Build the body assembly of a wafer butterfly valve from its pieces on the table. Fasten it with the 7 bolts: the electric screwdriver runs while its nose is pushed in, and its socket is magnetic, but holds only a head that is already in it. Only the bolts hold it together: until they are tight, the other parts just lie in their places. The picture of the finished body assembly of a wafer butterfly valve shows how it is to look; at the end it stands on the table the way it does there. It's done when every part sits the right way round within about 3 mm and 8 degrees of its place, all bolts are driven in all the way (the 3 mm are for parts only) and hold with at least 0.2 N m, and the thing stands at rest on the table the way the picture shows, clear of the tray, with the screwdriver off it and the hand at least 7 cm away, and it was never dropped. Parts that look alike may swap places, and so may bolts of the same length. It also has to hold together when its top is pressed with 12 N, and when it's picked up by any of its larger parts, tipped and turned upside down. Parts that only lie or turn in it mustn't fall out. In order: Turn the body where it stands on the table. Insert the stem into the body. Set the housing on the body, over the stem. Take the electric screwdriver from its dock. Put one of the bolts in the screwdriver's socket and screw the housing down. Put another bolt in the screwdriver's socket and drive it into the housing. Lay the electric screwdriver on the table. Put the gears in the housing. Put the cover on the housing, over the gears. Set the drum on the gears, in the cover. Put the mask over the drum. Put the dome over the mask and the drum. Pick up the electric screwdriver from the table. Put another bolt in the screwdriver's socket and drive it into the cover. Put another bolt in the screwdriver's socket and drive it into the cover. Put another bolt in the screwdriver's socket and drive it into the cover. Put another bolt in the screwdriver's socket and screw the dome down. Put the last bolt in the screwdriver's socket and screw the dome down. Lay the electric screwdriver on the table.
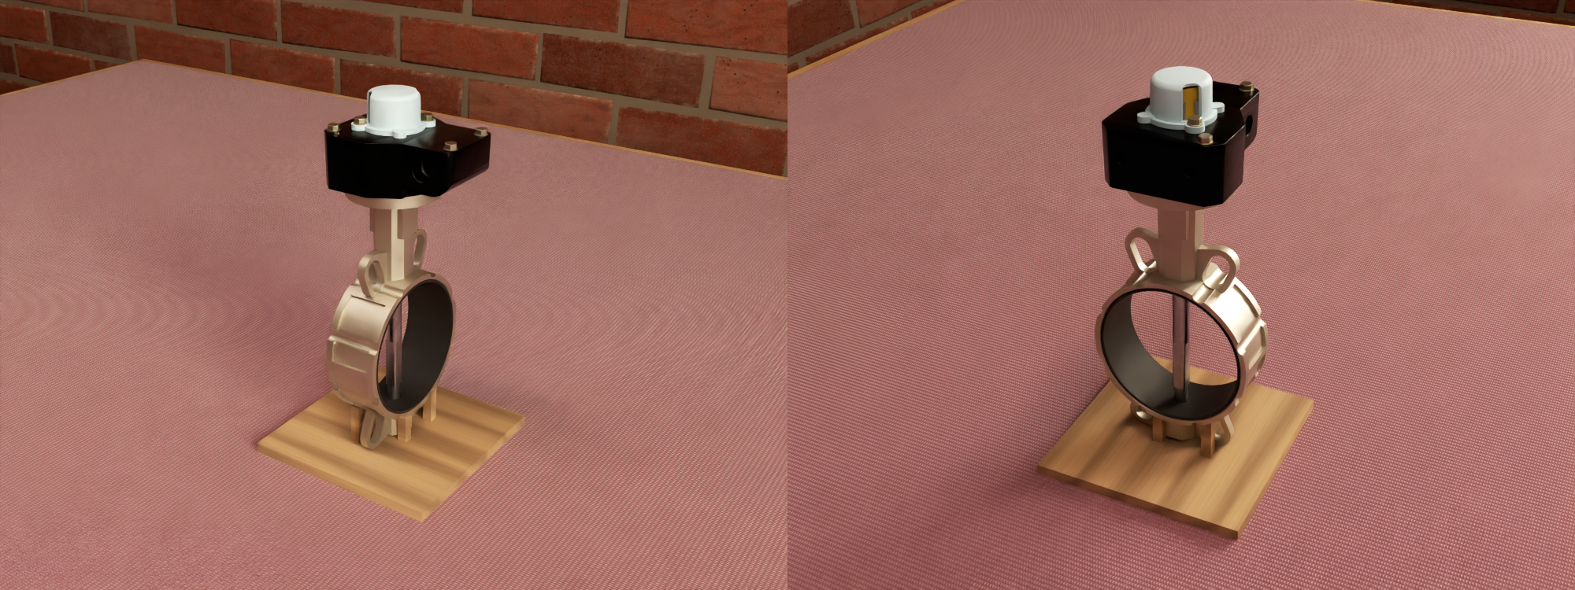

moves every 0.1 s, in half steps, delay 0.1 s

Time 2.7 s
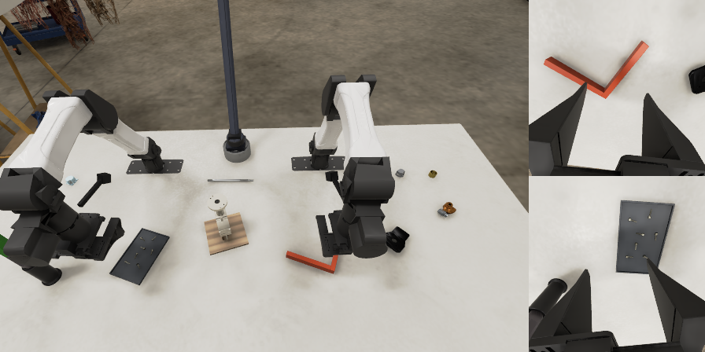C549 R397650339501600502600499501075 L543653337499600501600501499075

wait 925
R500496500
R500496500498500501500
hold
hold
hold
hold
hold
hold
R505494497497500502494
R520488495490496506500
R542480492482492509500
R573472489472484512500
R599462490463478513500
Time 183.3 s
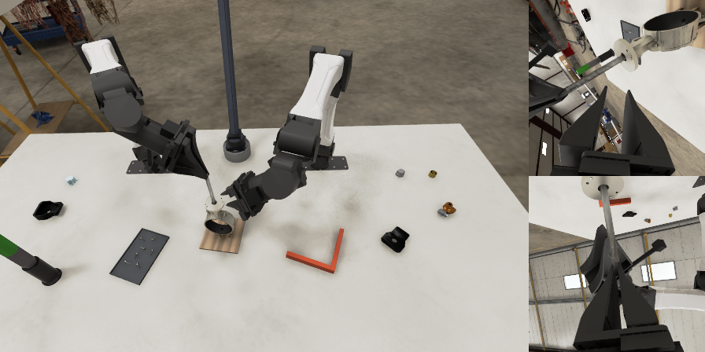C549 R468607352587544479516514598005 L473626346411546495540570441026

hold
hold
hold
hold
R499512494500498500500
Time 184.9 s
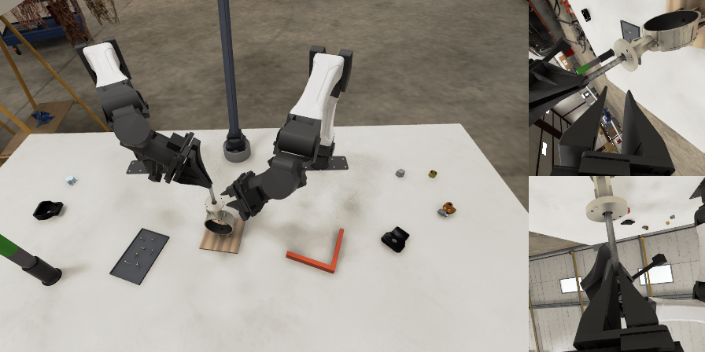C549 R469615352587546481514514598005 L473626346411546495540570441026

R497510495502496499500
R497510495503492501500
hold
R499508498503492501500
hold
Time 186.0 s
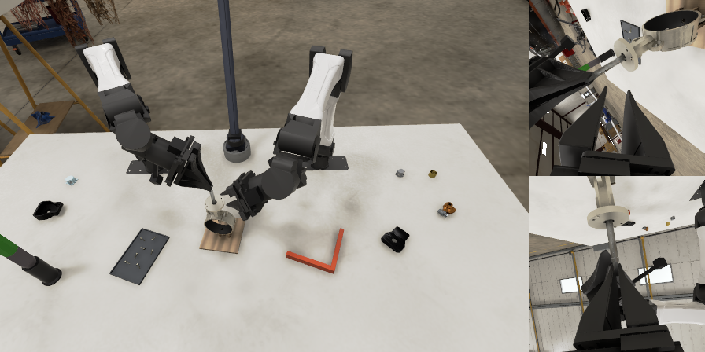C549 R469617351587546482513513598005 L473626346411546495540570441026

R504516500499494503500
R505512504497504502500
R505514504497512499500
R504518502496518498500
R500518500497522495500
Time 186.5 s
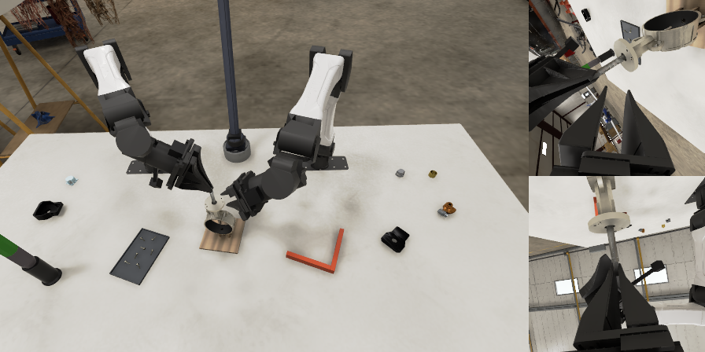C549 R469619352587546486509513599005 L473626346411546495540570441026

R497514502497522495500
R495528503503510498500
R491546505509496504500
R491550505510490506500
hold
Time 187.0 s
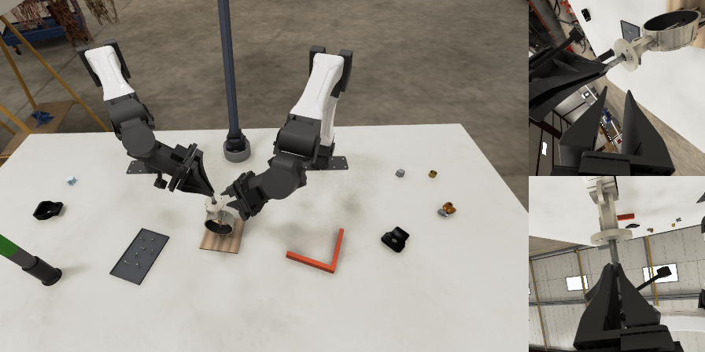C549 R469622352587544479517514598005 L473626346411546495540570441026

R494548510511490507500
hold
hold
hold
hold
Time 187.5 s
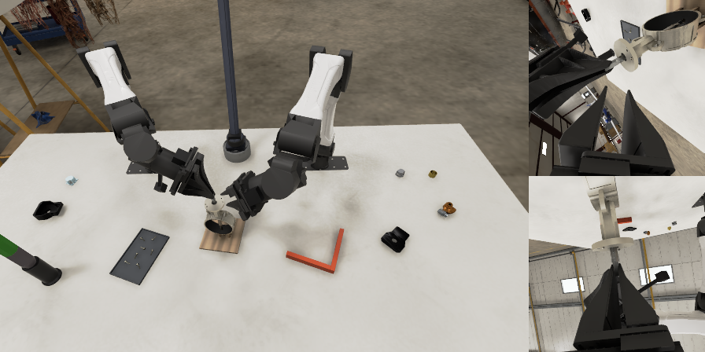C549 R469625352587545482514513598005 L473626346411546495540570441026

hold
R493526509509496504500
R495516503507492503500
R497506499503488501500
R499508498504486502500
R502506499
R503502501499496503500
R505502504498506501500
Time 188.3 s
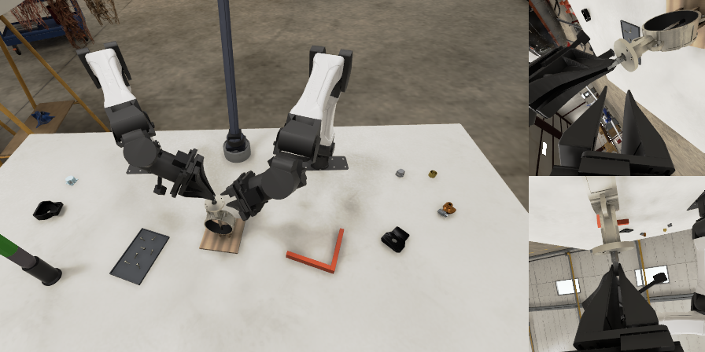C549 R469626351588546485510513599005 L473626346411546495540570441026

R502504503497514499500
R501506502498520497500
R497510499497524495500
R496510500500520496500
R496516498502506499500
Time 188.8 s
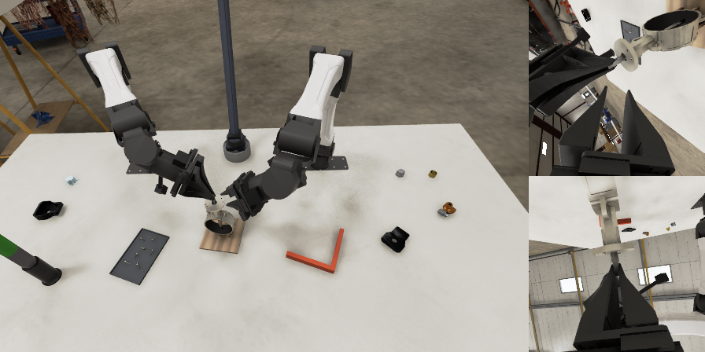C549 R469626352587545481514514598005 L473626346411546495540570441026

R497516495504494502500
hold
R500510496502490503500
hold
hold
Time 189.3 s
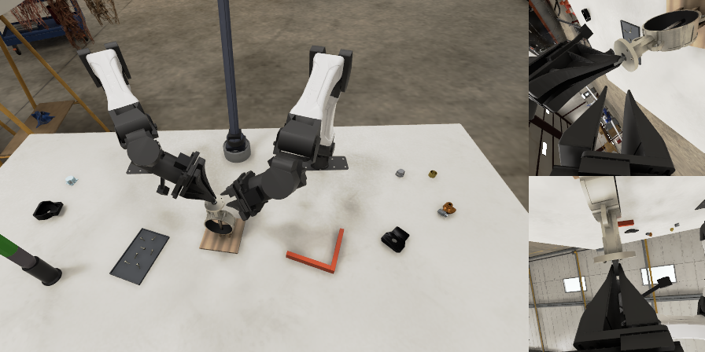C549 R469629351587545480515513598005 L473626346411546495540570441026

hold
hold
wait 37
R502498499500500500500
R502494499499502498519
hold
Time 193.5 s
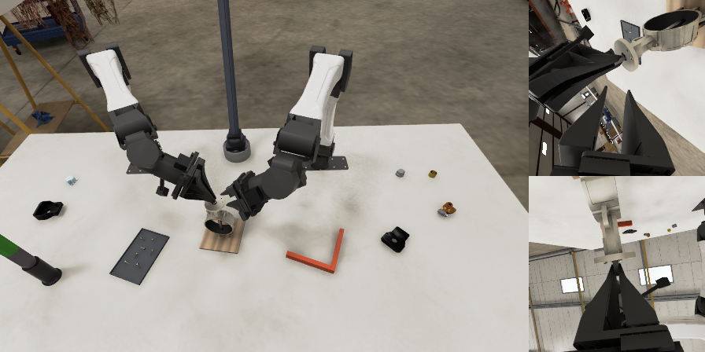C549 R469629352587545482514514598005 L473626346411546495540570441026

R500494500
hold
R499494498
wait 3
R499492498
R491478501496500498500
R480458505496498498500
R474446506
R467438508493498497500
R472432507
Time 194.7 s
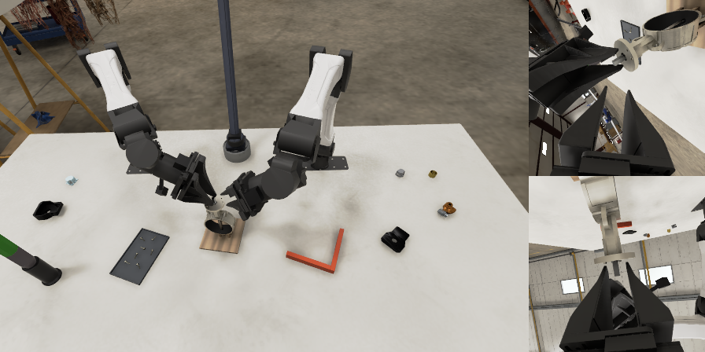C549 R468628352587546482514513598024 L473626346411546495540570441026

R478440511
R486456511495496496500
R491468508
hold
hold
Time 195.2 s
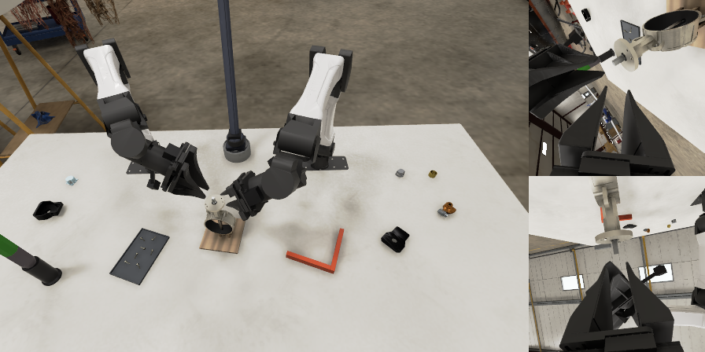C549 R465622352587544480514515598024 L473626346411546495540570441026

hold
hold
hold
hold
hold
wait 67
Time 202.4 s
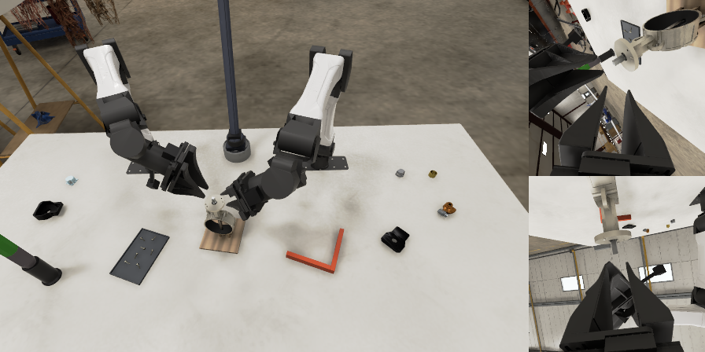C549 R464622352587545481514514598024 L473625346411546495540570441026

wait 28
R495476503 L498498501498502501540
R485470506 L502506515496502493540
R474460506497498499500 L505516532495504484540
R458456500500506500500 L508522542492504479500
R445452491501514502500 L511526549490506476500
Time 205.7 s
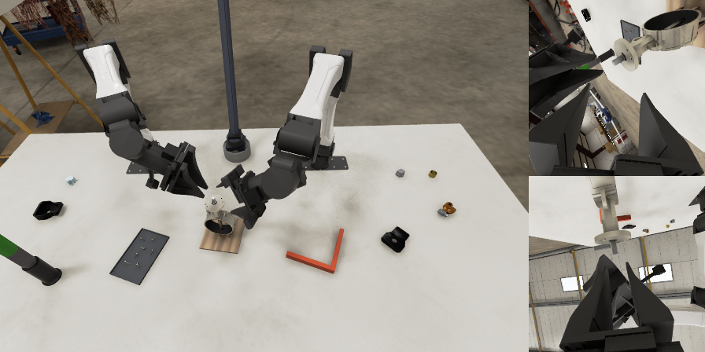C549 R464622352587545481514514598024 L473626346412547495540570440074

R440454485503522501500 L514524550487506475500
R436462482507528503535 L516520546486508473500
R429470475509534504500 L518524550482510469500
R419474467511540503500 L520528560477512465500
R409480461514548503500 L522526568472516461500
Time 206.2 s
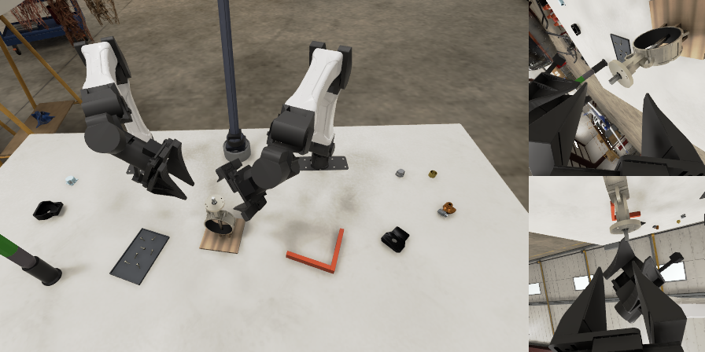C549 R455617349584547473524512596050 L474629352417556496545561435074

R406488460515552502500 L526522571467518461500
R414498470515548502500 L525516557467518464500
R428506480517542501500 L526514543470516469500
R437516489517538501500 L524516532472512473500
R443524494518534503500 L521518527476510475500
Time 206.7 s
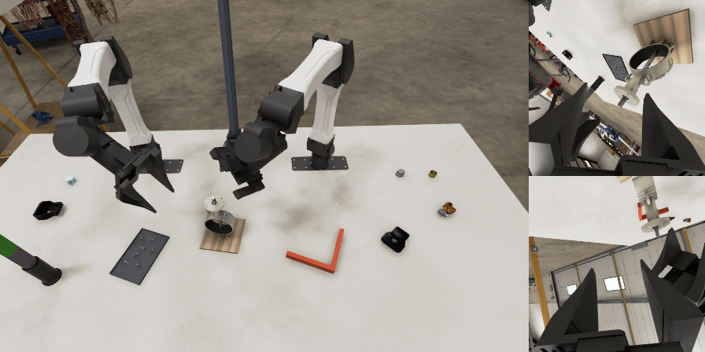C549 R441618342575551458547505588059 L474631363427569494546542422074

R446526495518534503500 L513514522474510480500
R446526495517532501500 L505506516472508484500
R446522495515532502500 L499498510469508488500
R444520492514534501500 L494494506466508490500
R436526478513540502500 L492490510461508489500
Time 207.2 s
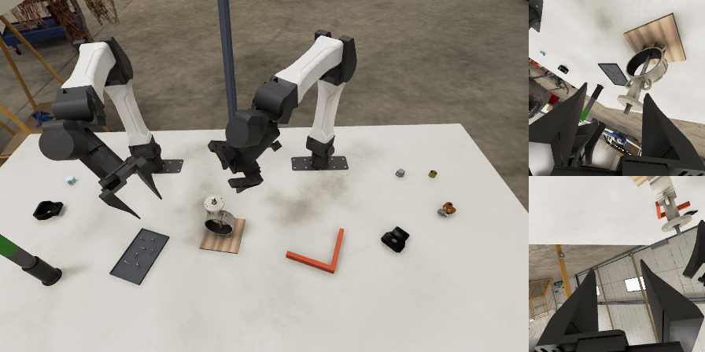C549 R433620339567555450560499580059 L475633367434575489545527415074

R426536465514546501500 L490486518454508485500
R415542462517552501500 L491480528450508486500
R407542465517556501500 L493470535445506486500
R403544470519558500500 L501462537444506489500
R399548479519560500500 L508454537443506490500
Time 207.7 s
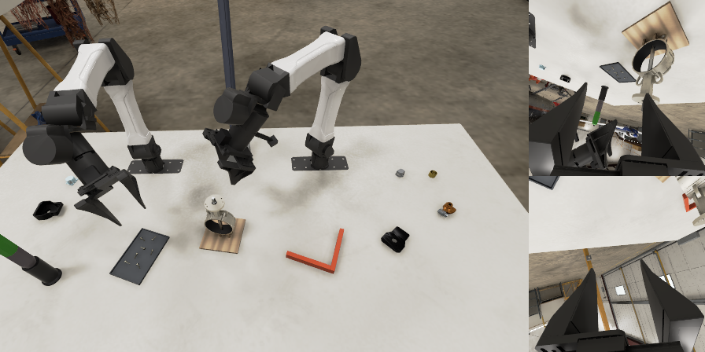C549 R421624335554559440576495564059 L472631373438576478539506408074

R397546484519560500500 L525454541444508489500
R398546489519560500500 L542456547446508488500
R400544492517560501500 L553450545447508490500
R399544495516562500500 L557446541448506494500
R398546500516562500500 L561446531452504498500
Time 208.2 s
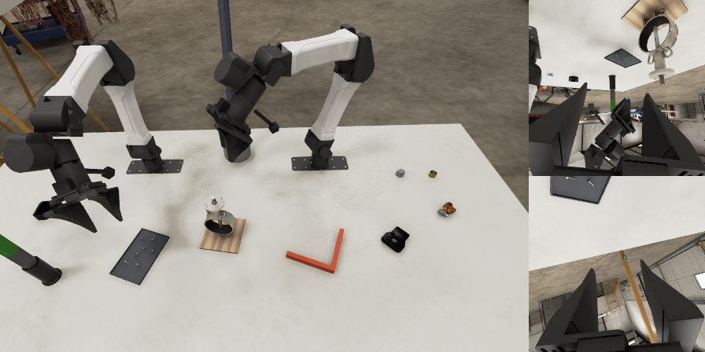C549 R405629332534565432592491537059 L472622383437568463531478408074

R395546504516562500500 L562450521458502500500
R396544509516562500500 L557460510465500500500
R399544514514562501500 L550470505474498499500
R400544520514562501500 L540484501480498498500
R403546525516560500500 L533494501485498495500
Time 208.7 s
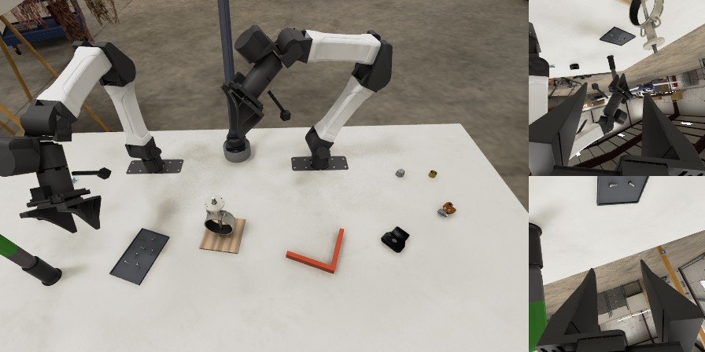C549 R388634334511570430599489505059 L480611389432555452530460413074

R416544531516554500500
R430542535518548499500 L521508499
R445544540520542498500 L518510499
R453546547520538495500 L513510499496500493500
R446546551520542495500 L509502499496500498500
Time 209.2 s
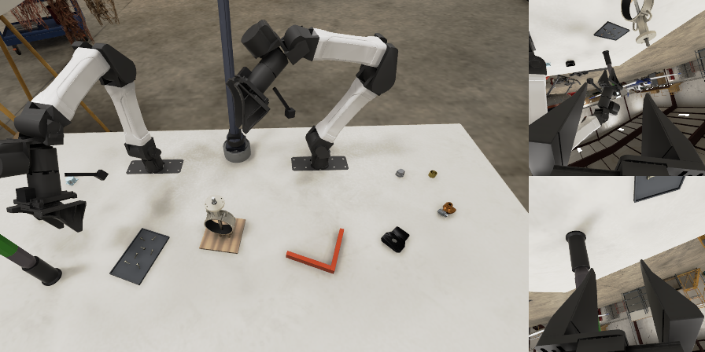C549 R375638337492574434597490477059 L482608390432552448531456416074

R438548556520548495500 L502494499498500504500
R428548559520554495500 L500492500
R426546563520558498500
R426548567520560498500 L499494498
R429550573519560496500
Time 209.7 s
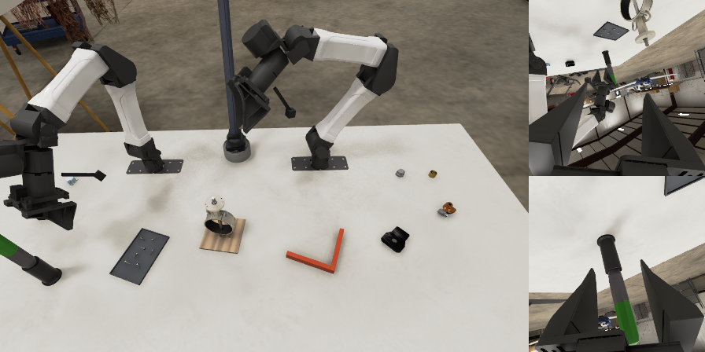C549 R364642344477578442589491454059 L483608390432552448531456416074

R432550578519560496500
R434548581518562494500
R437546582516562495500
R443544583516562495500
R445544584516562495500
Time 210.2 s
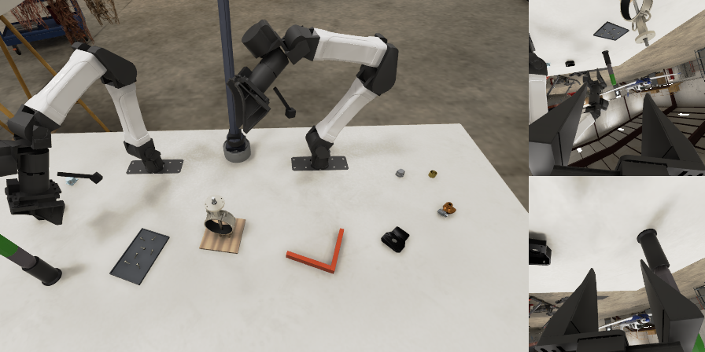C549 R352647354462581456570494428059 L483608390432552448531456416074

R448544585514562496500
R443542580509562499500
R439542574505562501500
R440544575505560501500
R445546575505558501500
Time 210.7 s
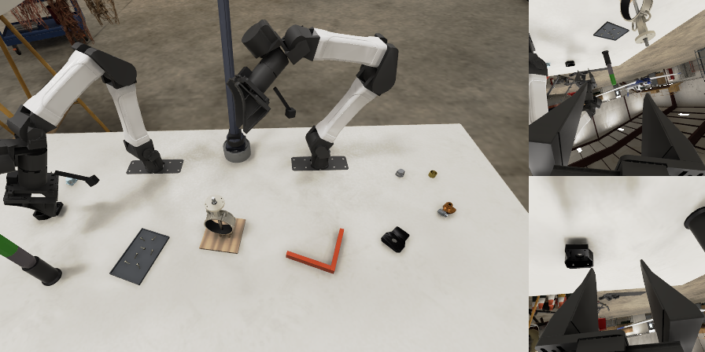C549 R341652366451583474543498410059 L483608390432552448531456416074

R447550571505554501500
R456554566505546501500
R463552550505536501500
R468550533
R474542518504512502500
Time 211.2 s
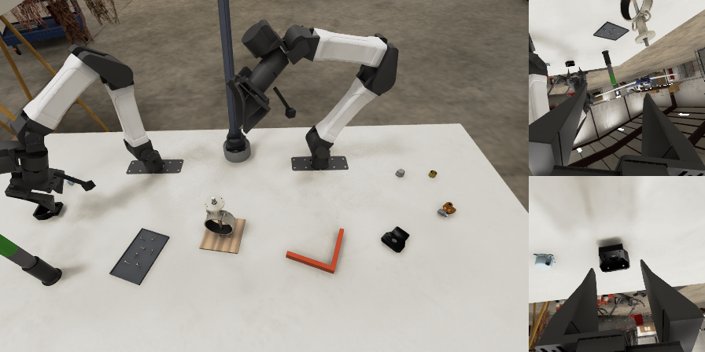C549 R333659378446584491517501401059 L483608390432552448531456416074

R478536511504504502500
R484528508
hold
R492510502501500502500
R496500498498500501500
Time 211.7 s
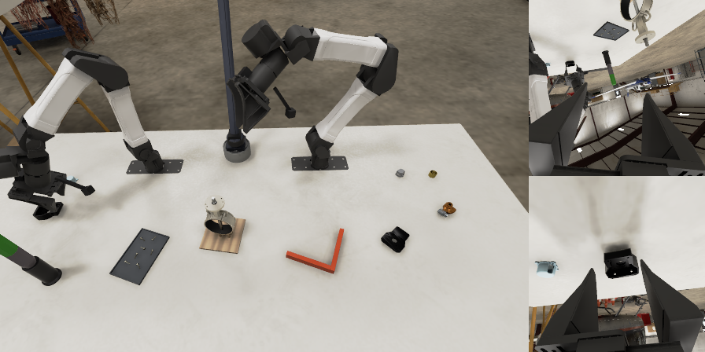C549 R331663379446584494513502401059 L483608390432552448531456416074

R498498497
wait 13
R496502500
R490512503
R485524506503500501500
R480532505
R475540505503500501500
R479544503502498499500
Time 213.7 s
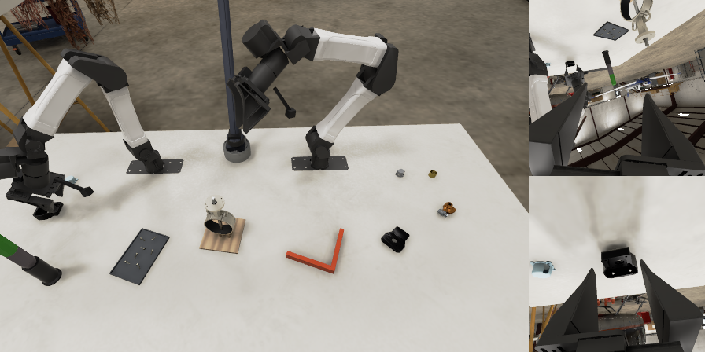C549 R329664379445583494513501401059 L483608390432552448531456416074

R482544501499498498500
R484540500
R486538499499498498500
R488534500
R489530502
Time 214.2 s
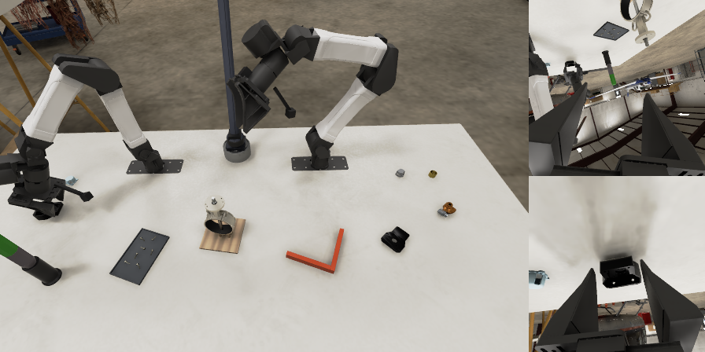C549 R326670379445583494512501401059 L483608390432552448531456416074

R495524503501498497500
R498520504
R497508502502498499500
R497498499501500502500
hold
R497496499
hold
R496498500
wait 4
R496498500501500502493
hold
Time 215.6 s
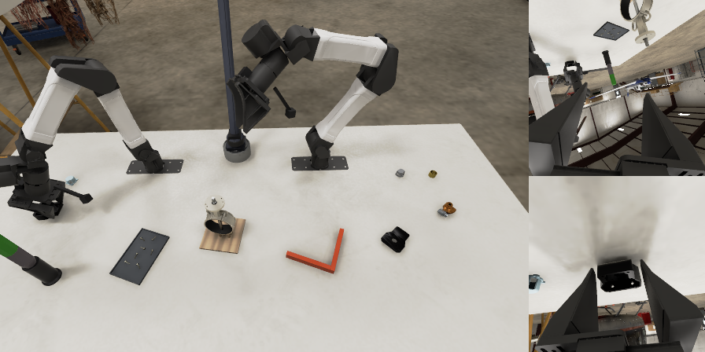C549 R325671378445583494513501401059 L483608390432552448531456416074

R496498500501500502493
hold
R496498500501500502493
hold
R496498500501500502493
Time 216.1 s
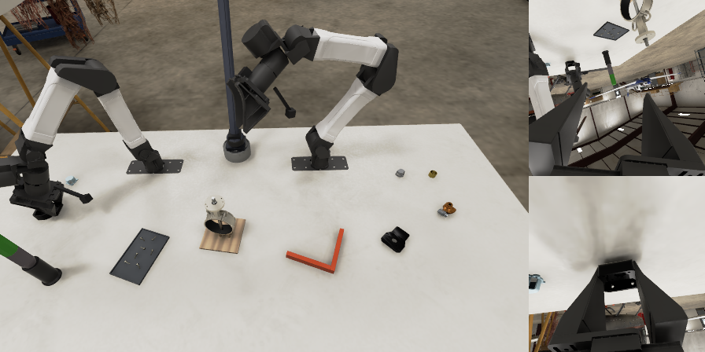C549 R325671379445583494513501401041 L483608390432552448531456416074

hold
hold
R496498500501500502504
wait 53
R496492500
R495470499499500503500 L498496501499500503500
R496446493498498504500
R502434480496490505500
R508426463494478506500
R513430443491466508500
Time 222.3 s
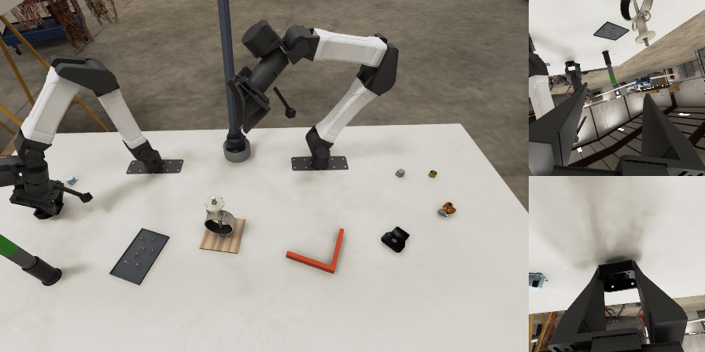C549 R326671379446584495513502401041 L483608390432552448531456416074

R523442426491454508500
R527454412490446511500
R526460403489442513500
R528460402489440513500
R530460403488440514500
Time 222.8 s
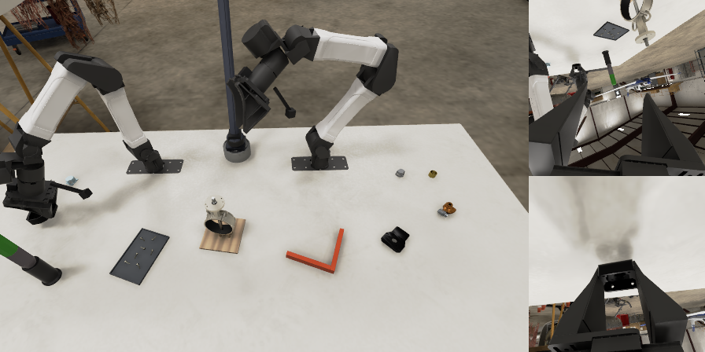C549 R331664370447583482533500406041 L483608390432552448531456416074

R534460405487440513500
R541462408488440512500
R544462411488438512500
R549464415488438512500
R558478426492438510500
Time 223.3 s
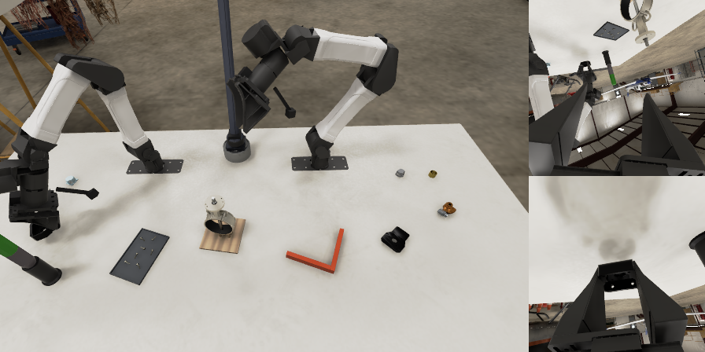C549 R340663358455582465561500421041 L483608390432552448531456416074

R565490438494438506500
R567490441494438506500
R569488440492438507500
R570486442492438507500
R571478439489438509500
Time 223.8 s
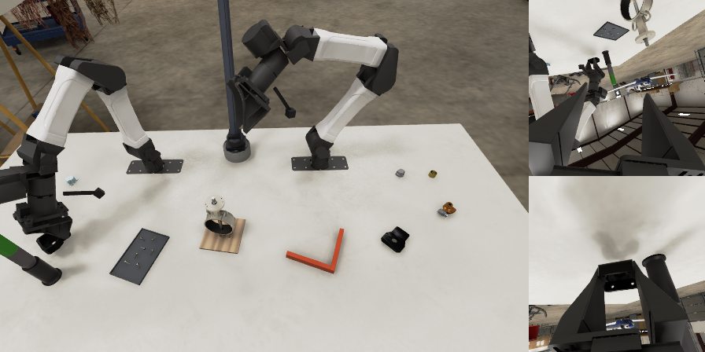C549 R351663348468582453583500444041 L483608390432552448531456416074

R568462431484438512500
R566444423478438513500
R566438423476438514500
R570436426473440514500
R573430426471440515500
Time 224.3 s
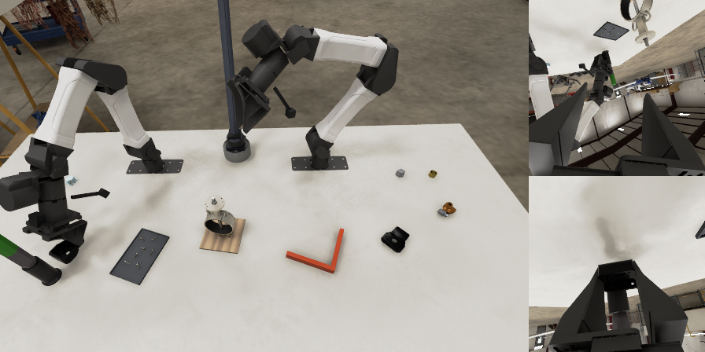C549 R364662341484581444596501474041 L483608390432552448531456416074

R576428429470440513500
R578426432470440513500
R580424436468440512500
R582420439468440512500
R588420448468438512500
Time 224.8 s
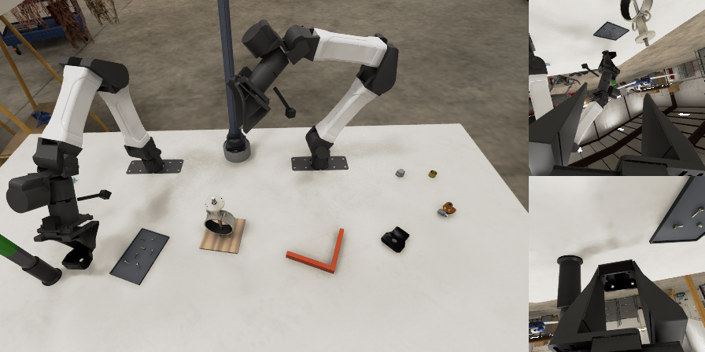C549 R377658334500577436600504504041 L483608390432552448531456416074

R591426462473438509500
R596430473477438509500
R599430478476440507500
R601428482476440507500
R601428486474440506500
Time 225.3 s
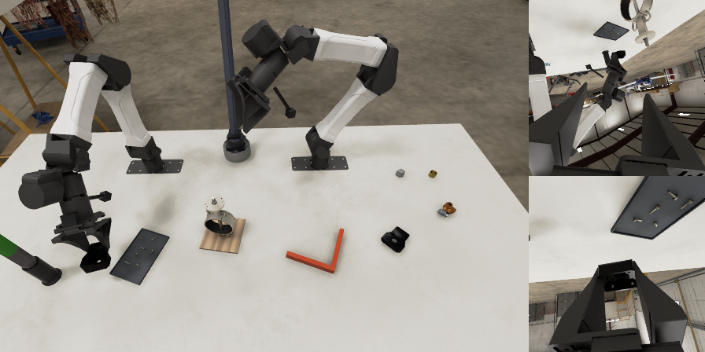C549 R392652329518571432593510535041 L483608390432552448531456416074

R602424491474440506500
R603424497474440506500
R604422503473440505500
R604424510473440505500
R604424517473440505500
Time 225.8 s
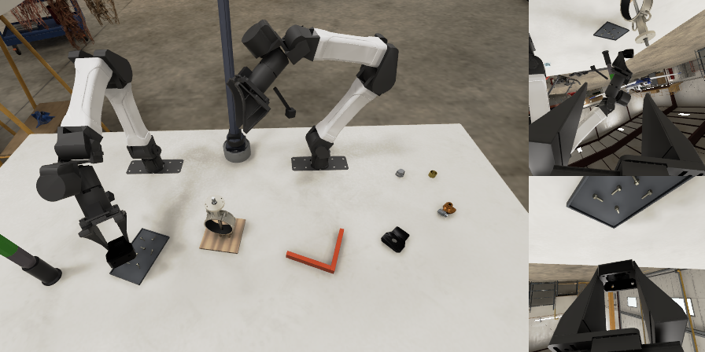C549 R409645329536566435578517560041 L483608390432552448531456416074

R603424525474440504500
R604422529473440502500
R602422535472440500500
R602424542472440500500
R600424547472440500500
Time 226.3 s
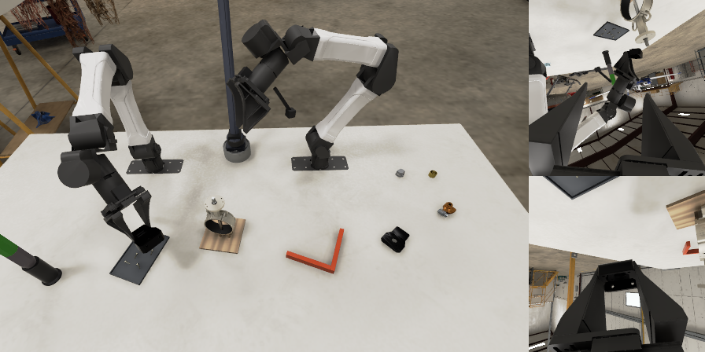C549 R426638333554562443555525579041 L483608390432552448531456416074

R599422553471440499500
R597420556470440497500
R594420563472440496500
R590422569472440496500
R589424575472440496500
